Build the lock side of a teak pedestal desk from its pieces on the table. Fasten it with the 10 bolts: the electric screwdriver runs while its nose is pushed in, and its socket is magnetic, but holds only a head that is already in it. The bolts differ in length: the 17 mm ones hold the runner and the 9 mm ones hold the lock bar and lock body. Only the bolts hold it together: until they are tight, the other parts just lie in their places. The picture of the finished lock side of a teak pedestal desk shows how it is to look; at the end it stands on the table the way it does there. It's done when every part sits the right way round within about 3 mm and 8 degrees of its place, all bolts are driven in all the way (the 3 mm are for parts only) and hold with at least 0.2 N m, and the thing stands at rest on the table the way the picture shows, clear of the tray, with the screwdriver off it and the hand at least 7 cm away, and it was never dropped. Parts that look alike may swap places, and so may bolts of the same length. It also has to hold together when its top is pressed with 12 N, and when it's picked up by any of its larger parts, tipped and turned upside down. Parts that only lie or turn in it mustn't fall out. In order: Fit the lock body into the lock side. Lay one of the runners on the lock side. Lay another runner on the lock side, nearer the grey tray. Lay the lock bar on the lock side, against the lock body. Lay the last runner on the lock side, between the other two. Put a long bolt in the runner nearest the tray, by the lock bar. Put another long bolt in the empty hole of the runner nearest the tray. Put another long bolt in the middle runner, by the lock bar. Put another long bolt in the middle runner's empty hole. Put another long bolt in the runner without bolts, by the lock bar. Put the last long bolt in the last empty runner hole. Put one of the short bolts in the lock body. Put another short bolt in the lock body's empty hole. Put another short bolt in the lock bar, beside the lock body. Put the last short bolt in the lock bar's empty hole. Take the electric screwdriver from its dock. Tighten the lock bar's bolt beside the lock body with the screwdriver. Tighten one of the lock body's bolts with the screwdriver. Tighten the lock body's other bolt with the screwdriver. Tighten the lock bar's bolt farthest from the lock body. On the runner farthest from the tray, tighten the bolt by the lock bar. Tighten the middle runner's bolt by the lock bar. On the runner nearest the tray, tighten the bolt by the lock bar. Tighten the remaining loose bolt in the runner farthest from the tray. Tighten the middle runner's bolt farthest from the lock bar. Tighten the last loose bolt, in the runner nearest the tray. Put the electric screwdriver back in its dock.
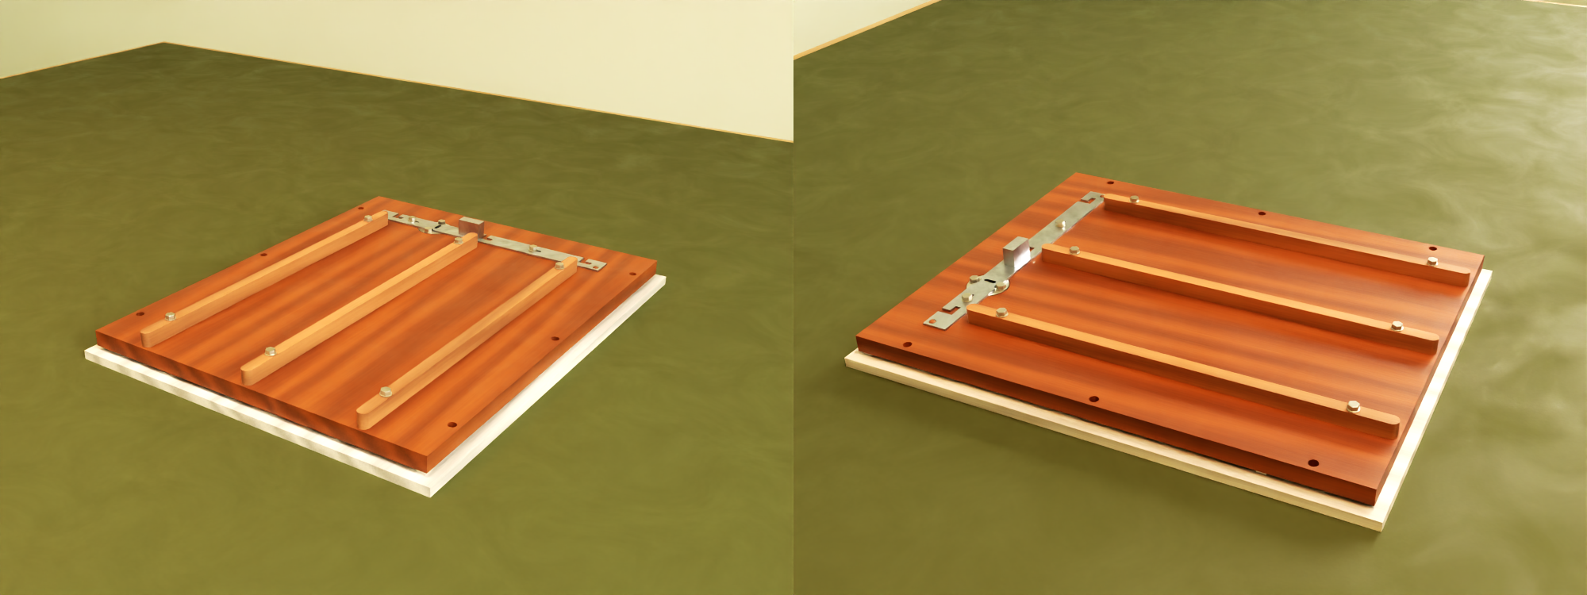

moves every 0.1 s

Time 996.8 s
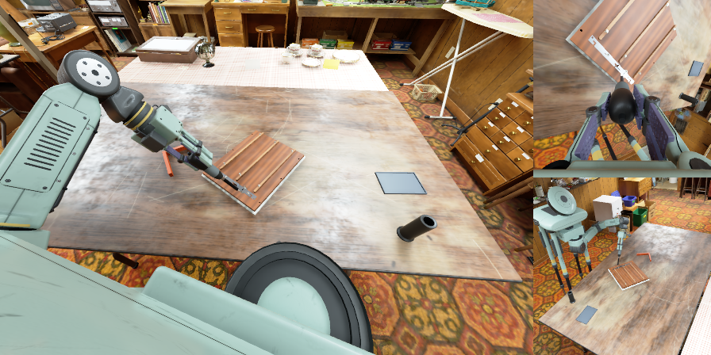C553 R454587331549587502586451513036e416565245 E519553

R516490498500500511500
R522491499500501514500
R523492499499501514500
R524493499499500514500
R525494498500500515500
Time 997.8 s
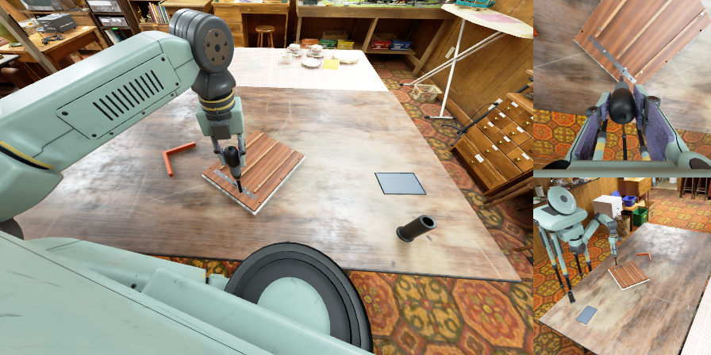C553 R478582330501600500599499513036e423539259 E519553

R504499500
hold
hold
hold
hold
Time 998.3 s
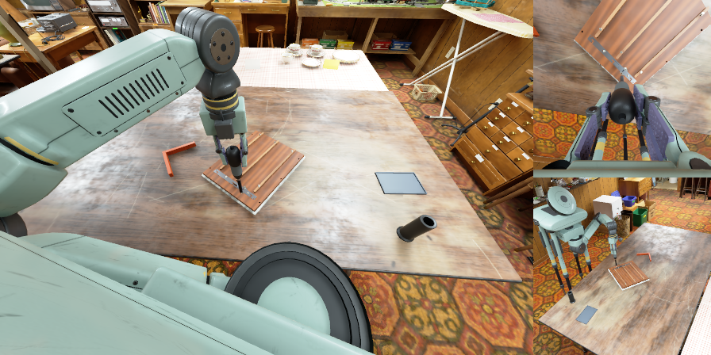C553 R478582330500600500599500513036e423538260 E519553

hold
hold
hold
hold
hold
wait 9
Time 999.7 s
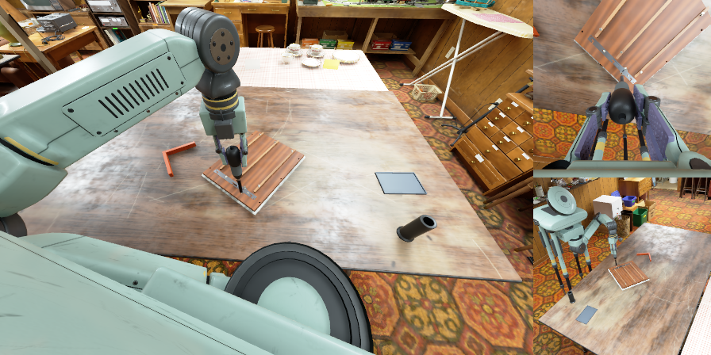C553 R478582330500600500599500513036e423538260 E519553

hold
hold
hold
hold
hold
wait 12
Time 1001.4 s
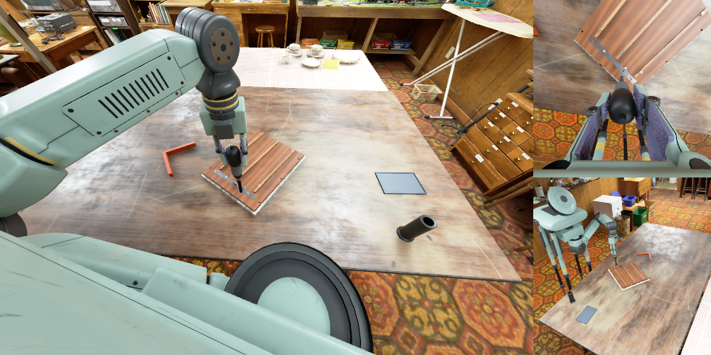C553 R478582330500600500599500513036e423538260 E519553

hold
hold
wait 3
R499500503
R498501505
R498501506
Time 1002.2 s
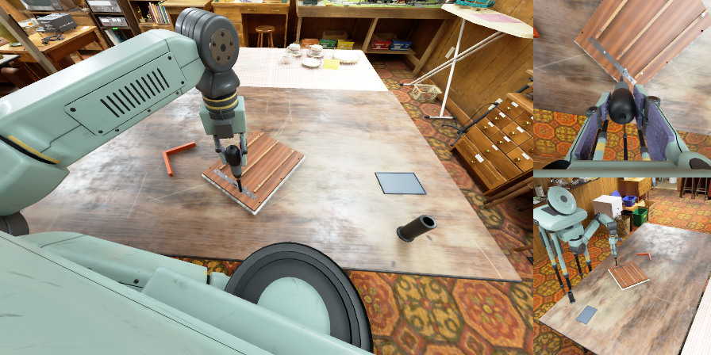C553 R478582331500600500599500513036e423538261 E519553

R499501505
R500500503
hold
hold
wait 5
R500500499
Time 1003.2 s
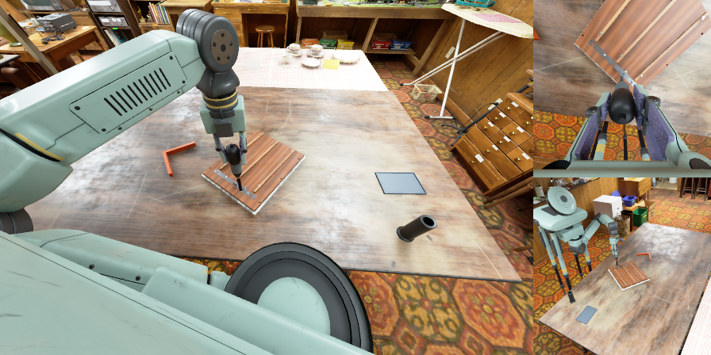C553 R478583333500600500599500513036e424539262 E519553

R500501499
hold
R499501500
R499502500
hold
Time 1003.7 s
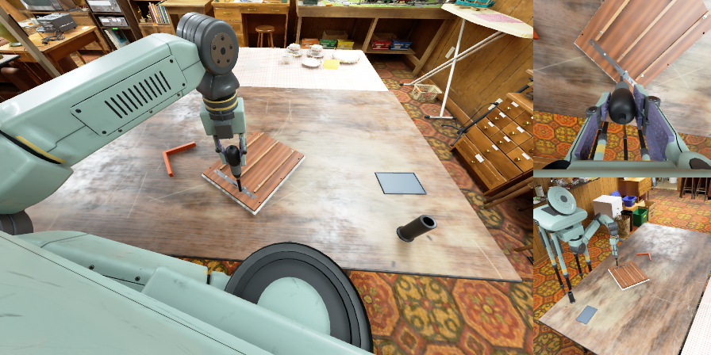C553 R477584333500600500599500513036e423539262 E519553

R500500500
hold
hold
hold
hold
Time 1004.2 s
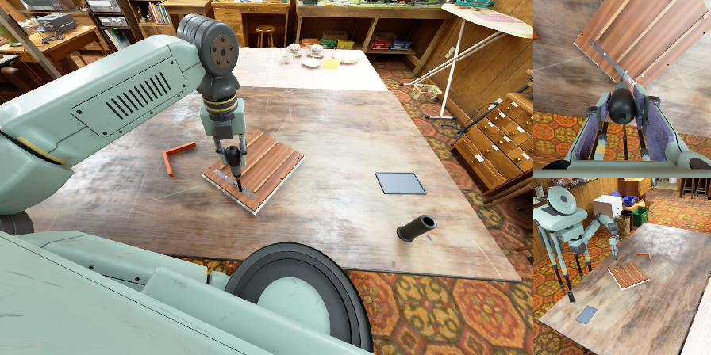C553 R477584333500600500599500513036e423539262 E519553

hold
hold
R501501500
R501503500
R500504500
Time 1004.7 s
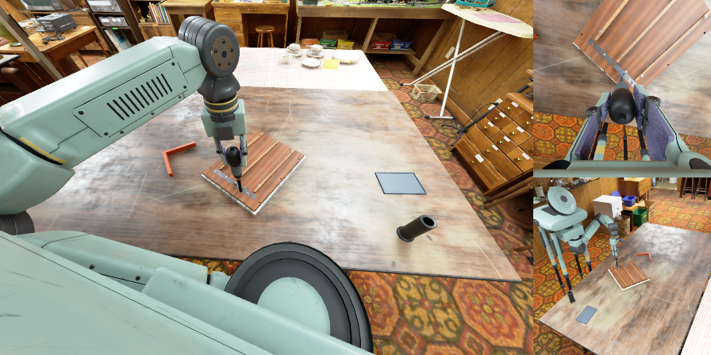C553 R478585333500600500599500513036e423539262 E519553

R500503500
R500504500
hold
hold
R500503500
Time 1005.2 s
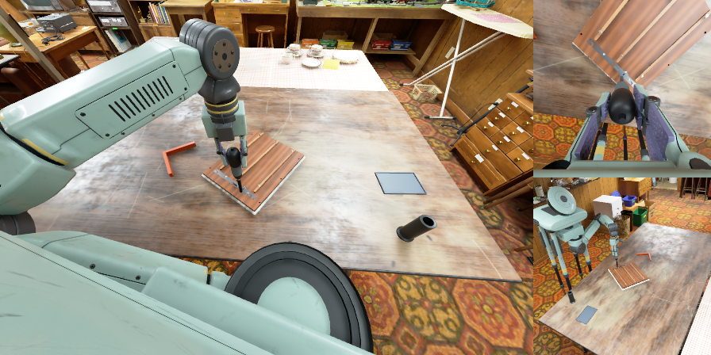C553 R478585333500600500599500513036e423540262 E519553

hold
R500503500
R500503500
hold
R500503500
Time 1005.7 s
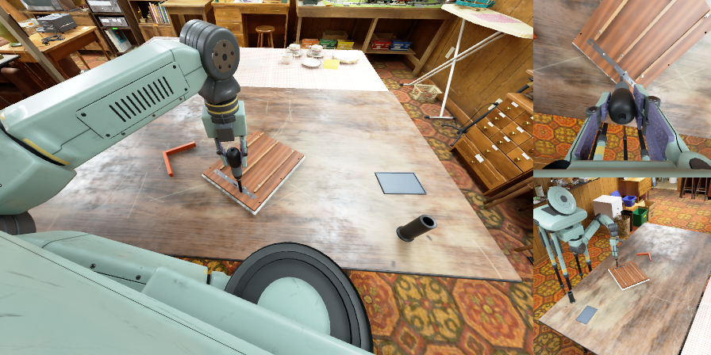C553 R478585333500600500599500513036e423540262 E519553

R500504500
hold
R500503500
hold
hold
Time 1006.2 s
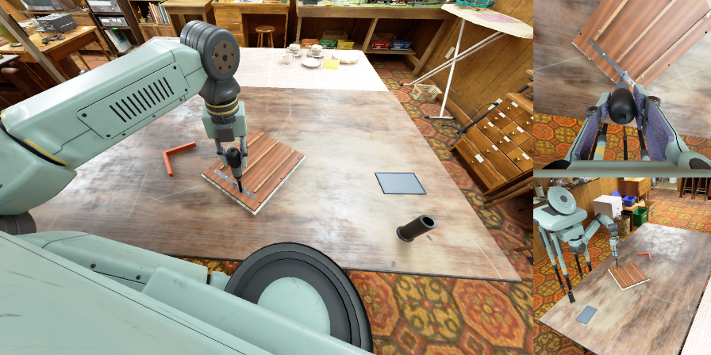C553 R478586333500600500599500513036e423540262 E519553

R500503500
hold
R500504500
hold
hold
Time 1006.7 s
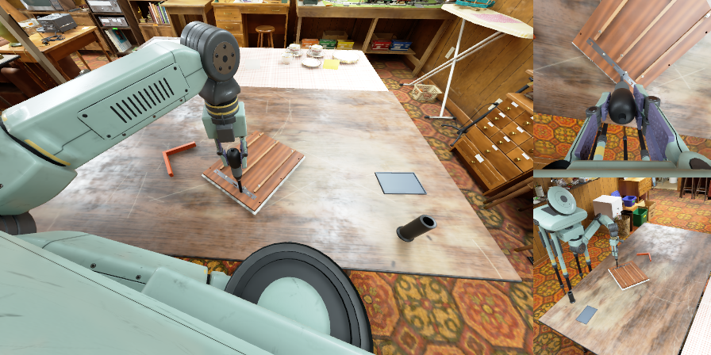C553 R478586333500600500599500513036e423540262 E519553

hold
hold
hold
R500504500
hold
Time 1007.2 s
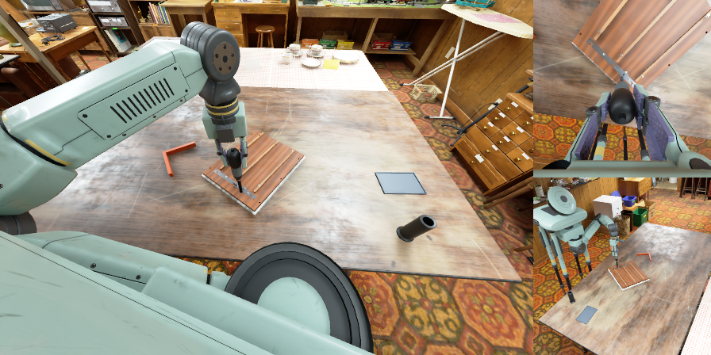C553 R478586333500600500599500513036e423540262 E519553

R500503500
hold
hold
R500504500
hold
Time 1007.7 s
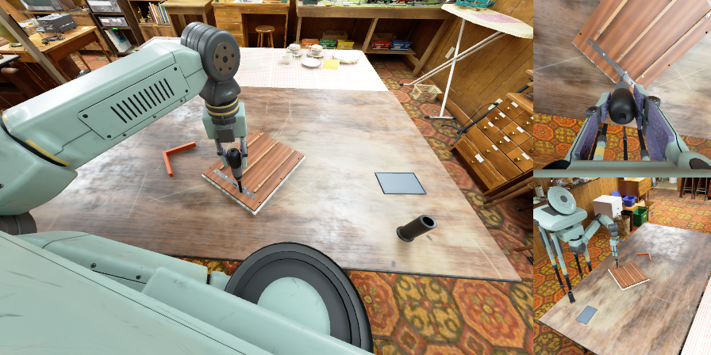C553 R478586333500600500599500513036e423540262 E519553

hold
hold
hold
hold
hold
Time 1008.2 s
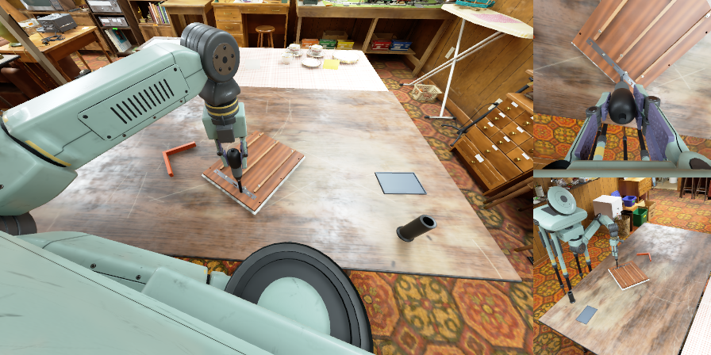C553 R478586333500600500599500513036e423540262 E519553

R500504500
hold
hold
hold
hold
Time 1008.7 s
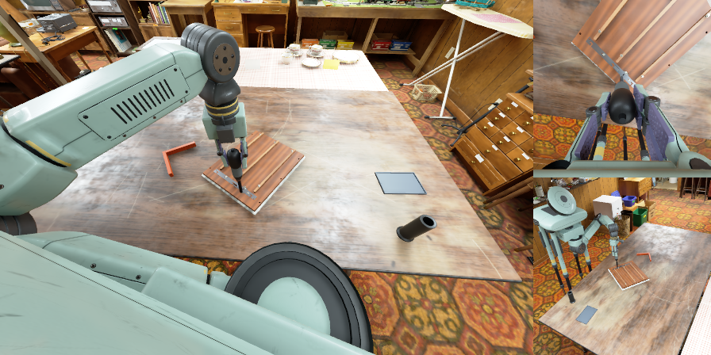C553 R478586333500600500599500513036e423540262 E519553

hold
hold
hold
Re502495496
hold
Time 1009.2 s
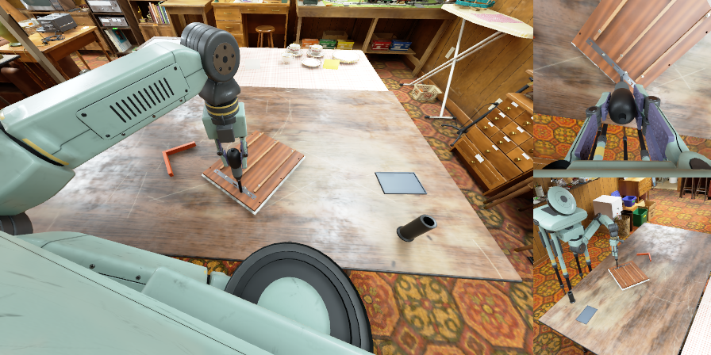C553 R478586333500600500599500513036e423539262 E519553

hold
R500499500
R500492500
R500491500
R500494500
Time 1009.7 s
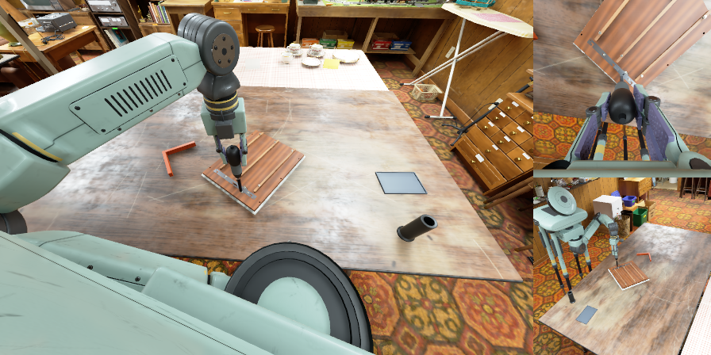C553 R478583333500600500599500513036e424537261 E519553

hold
hold
hold
hold
hold
R500498500
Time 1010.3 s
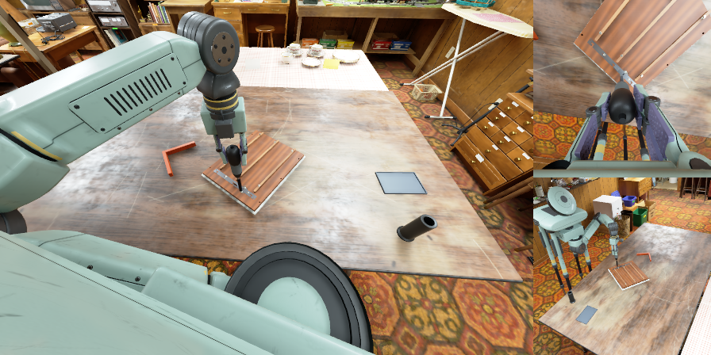C553 R478583333500600500599500513036e424537261 E519553

R500495500e499502502
R500490500e498504505
R504490501e498508511
R510492503
R510499503
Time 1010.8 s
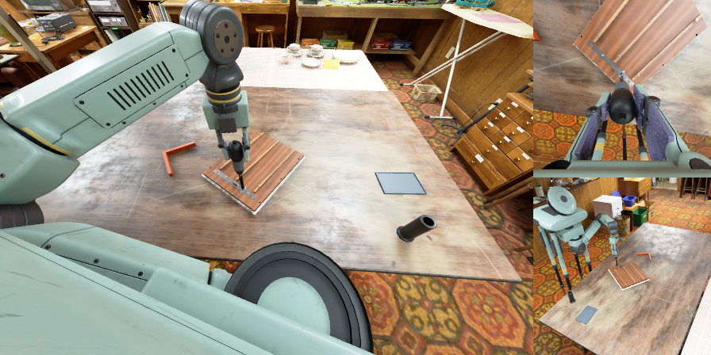C553 R480580334500600500599500513036e424539265 E519553

R506505502
R502506500
hold
hold
R500499500
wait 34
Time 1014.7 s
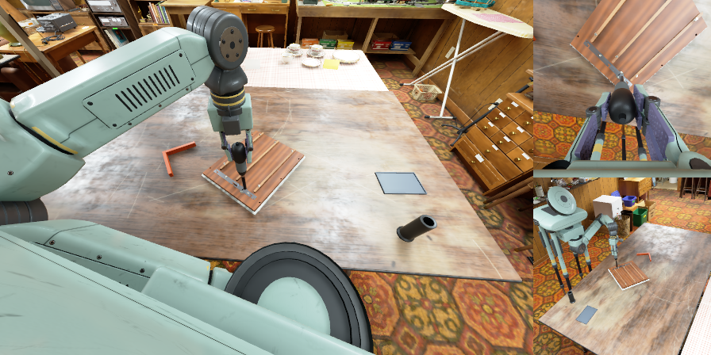C553 R481582334500600500599500513036e424540266 E519553

R499499502499500500500
R498498505497500499500
R496499511493500498500
R494500517490501497500
R493501521488501496500
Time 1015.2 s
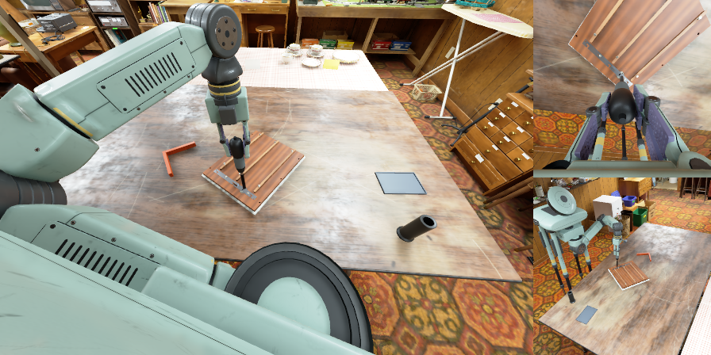C553 R479582339504599488599498512036e425540272 E519553

R493502523487500495500
R493503523487500495500
R493504523487500496500
R494505522487500496500
R494506522486500496500e518500532
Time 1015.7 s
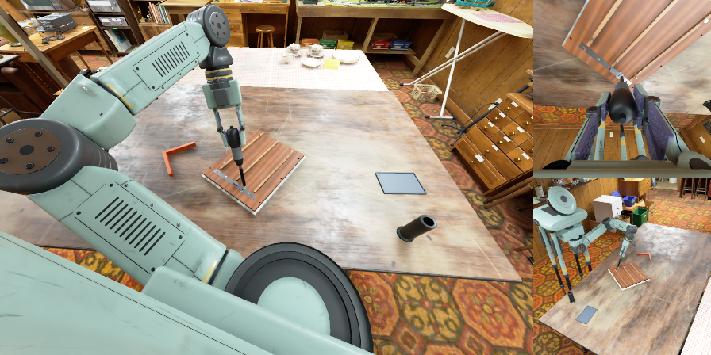C553 R475584351513592464599491514036e431544290 E519553

R494506520487500497500e520495528
R494506518489500497500e521490525
R496505513491500498500e518488518
R497503508494500499500e514489511
R498501504
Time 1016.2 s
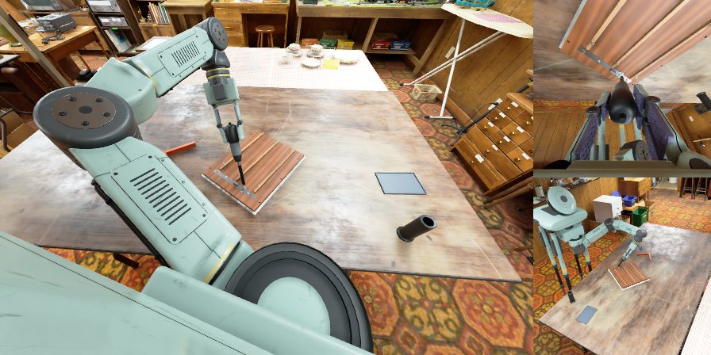C553 R473587358517584448598489515036e440539302 E519553

hold
R500499500
hold
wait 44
R500501501
R500503501
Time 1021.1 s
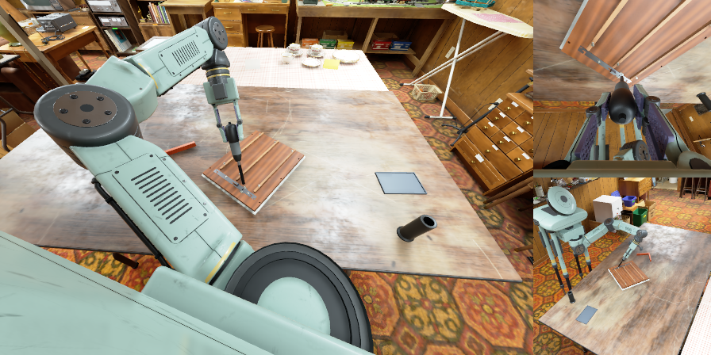C553 R473588359517584449598489515036e441539302 E519553

R500504501
R500504500
R501504500
R501504500
hold
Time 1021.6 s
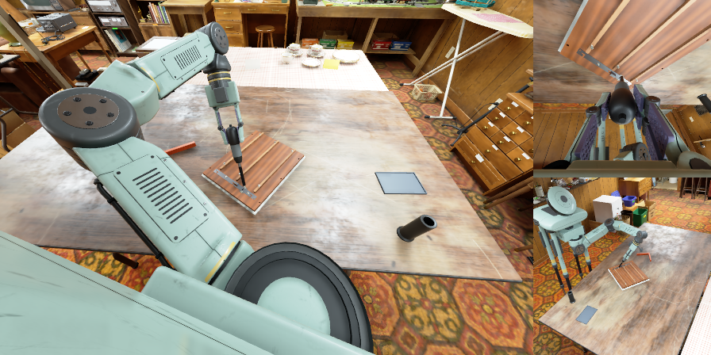C553 R473590359517584449598489515036e440540303 E519553

hold
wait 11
R500500500
hold
R500500500
R500500500
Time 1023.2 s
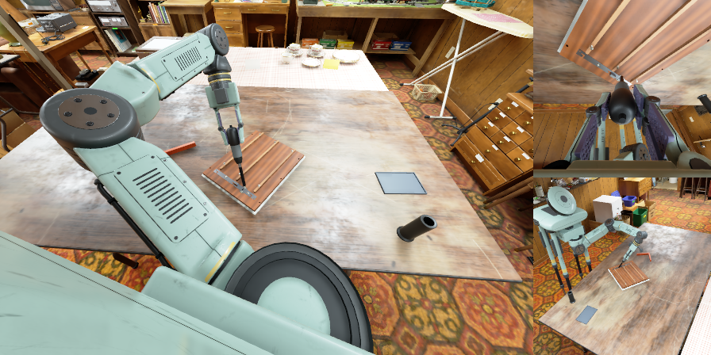C553 R473591359517584449598489515036e440541303 E519553

R500502499
R500502498
R500501498
R500499500
hold
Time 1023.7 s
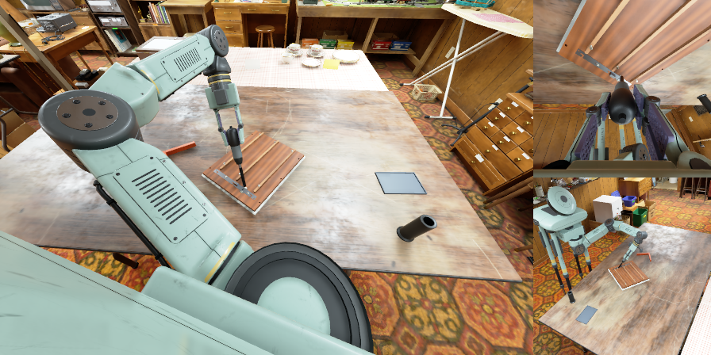C553 R473591359517584449598489516036e440541302 E519553

hold
hold
hold
hold
hold
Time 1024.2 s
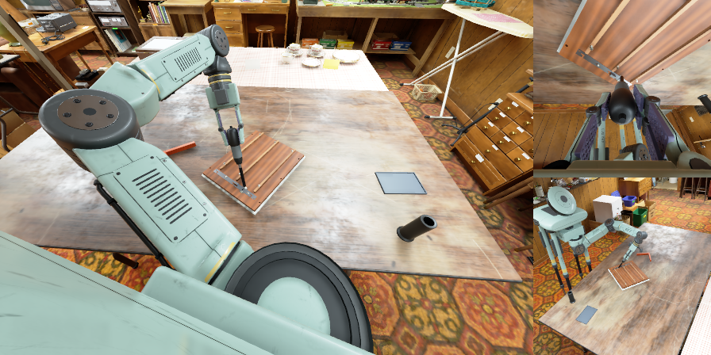C553 R473591359517584449598489515036e440541302 E519553

hold
hold
R500501500
R501502499
R501502498
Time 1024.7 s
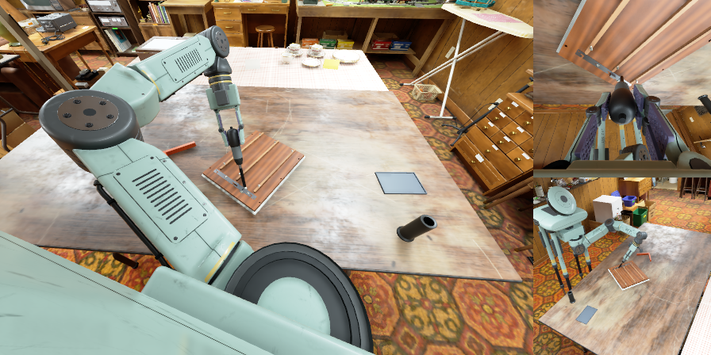C553 R473592359517584449598489515036e440541302 E519553

R501502497
hold
hold
R500502499
hold
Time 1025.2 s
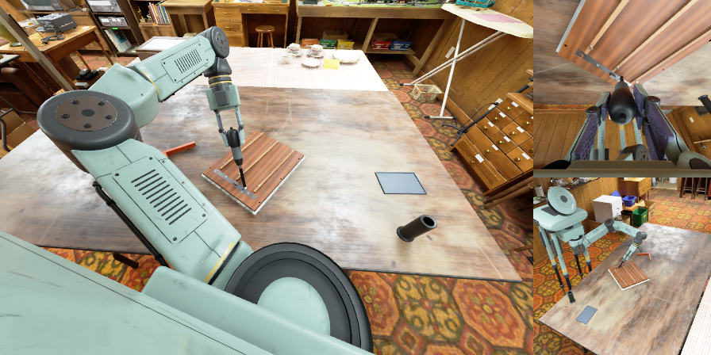C553 R473592358517584449598489515036e440541302 E519553

hold
R501502498
hold
hold
hold
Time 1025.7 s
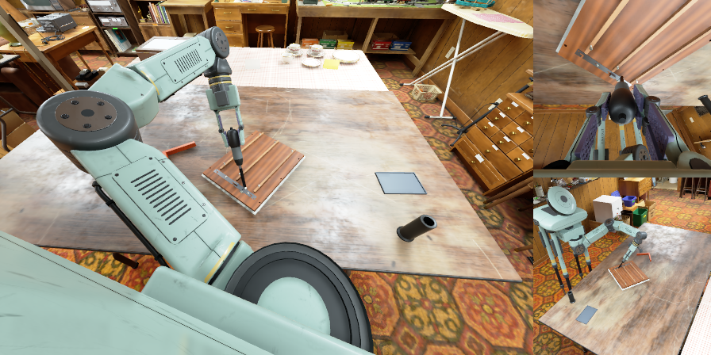C553 R473592358517584449598489515036e440541302 E519553

hold
hold
hold
Re496511501
hold
hold
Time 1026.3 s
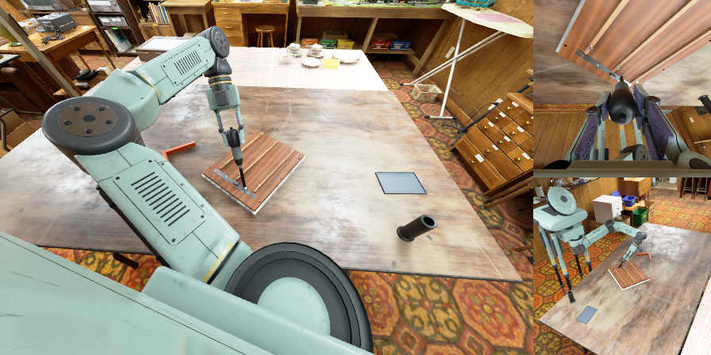C553 R473592358517584449598489515036e439543302 E519553

hold
R501501499
R500499500
R500497502
R499495503e504494502
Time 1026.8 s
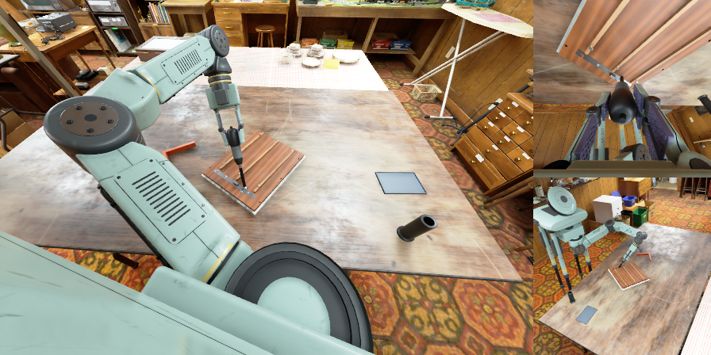C553 R473591359517584449598489515036e439543303 E519553

R499492504
R499490503501500501500
R501490496505501502500
R504489487510501503500
R506489478513501503500e481492466
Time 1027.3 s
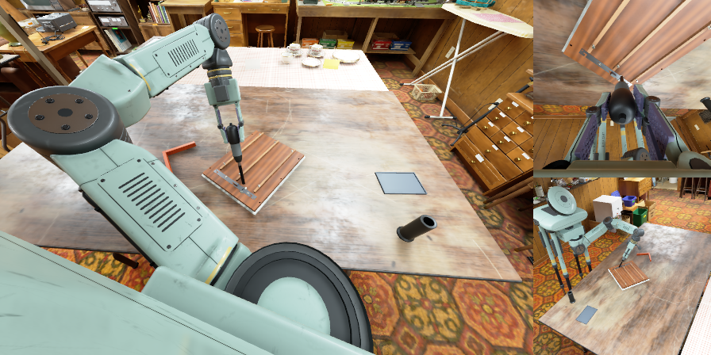C553 R474587356513590458599492513036e438538298 E519553

R508489475514501503500e477501465
R508491474515501504500e478504465
R509492473515501504500
R509494472515501504500e486497462
R509494473515501504500e486502465
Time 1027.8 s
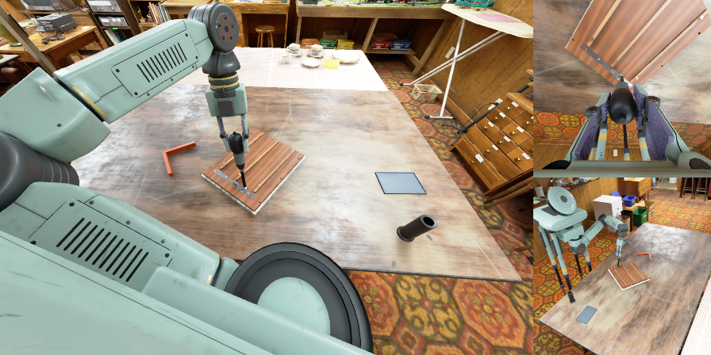C553 R478583344506598482599496510036e428537278 E519553

R508496474514500504500e486508470
R506497478511500503500e489509477
R504499486507500502500
R502499494503500501500
hold
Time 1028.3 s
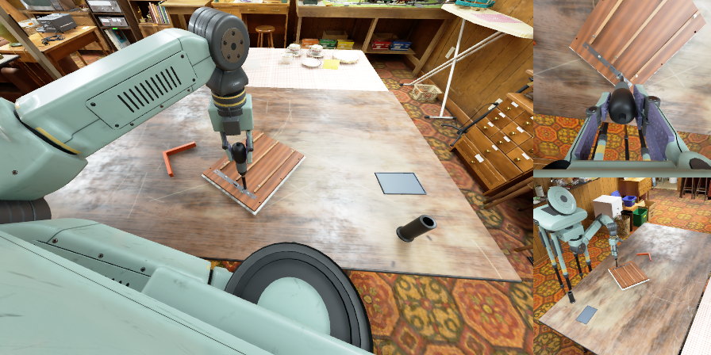C553 R481582334500600500600500509036e424540267 E519553

hold
hold
hold
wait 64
R500494500
R500489500
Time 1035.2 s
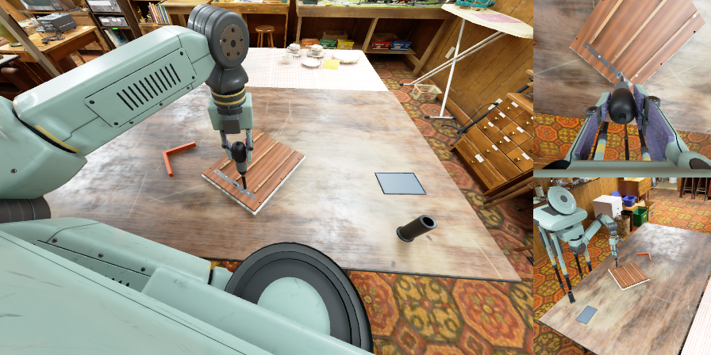C553 R481581334500600500600500509036e424540267 E519553

R500491500
R500496500
hold
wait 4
B498500499
B488502493
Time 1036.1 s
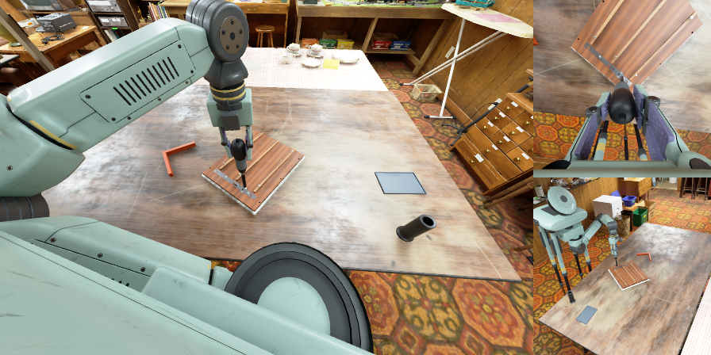C553 R481579334500600500600500509036e424539267 E519553

B472504484
B459506476
B454507474
B459507476
B472505484
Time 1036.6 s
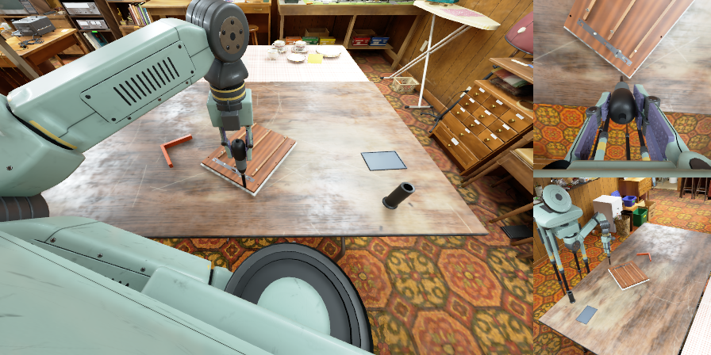C553 R481579334500600500600500509036e425539269 E519553

hold
hold
hold
hold
hold
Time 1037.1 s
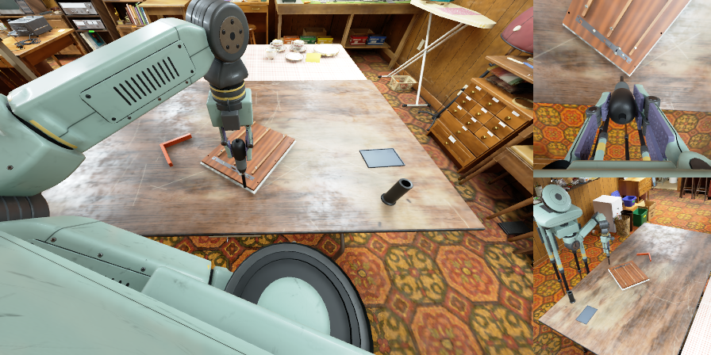C553 R481579334500600500600500509036e424539267 E519553

hold
hold
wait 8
R499498505
R498497511
R496498523
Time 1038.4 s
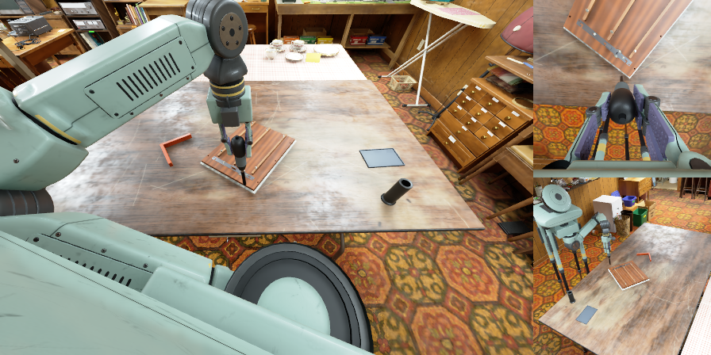C553 R481579337500600499600500509036e425539269 E519553

R494498535
R493501539
R494504534
R496506522
R498507509
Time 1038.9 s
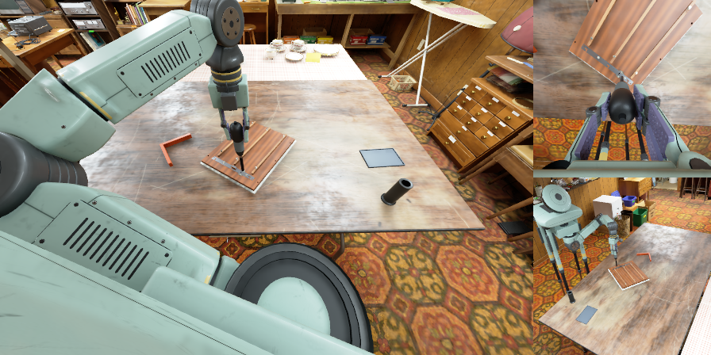C553 R478581353500600499600500509036e428539280 E519553

R499506502
hold
hold
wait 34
R502499498501500501500
R505499496502500503500
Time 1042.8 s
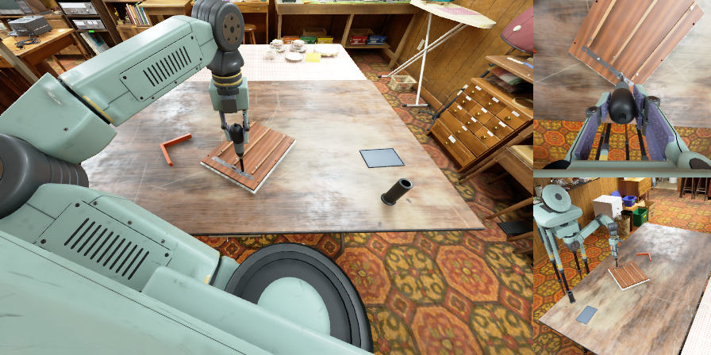C553 R478582353500600500600500509036e428540280 E519553

R511499493504501507500
R515499491505501510500e505492503
R519500489507501512500e504498509
R520502488507501512500e505502514
R520503488507501512500e507502517
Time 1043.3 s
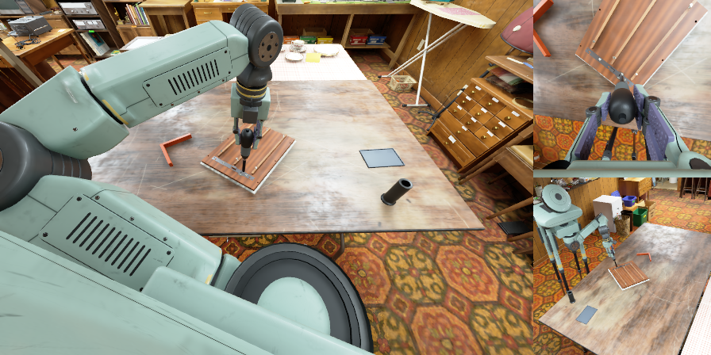C553 R486583348482598511598518508036e430537283 E519553

R519503488507500512500
R519504488507499512500e513492518
R520506488507499512500e514497524
R516508491506499510500
R512508493505499508500
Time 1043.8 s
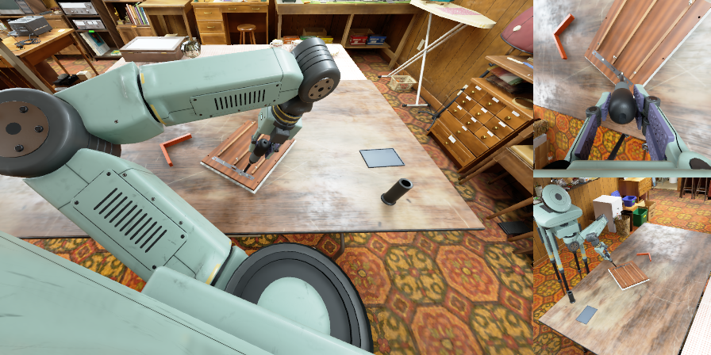C553 R496586342461589522592537513036e437535293 E519553

R507505496503500504500
R504503498502500501500
hold
R500500500500500501500
hold
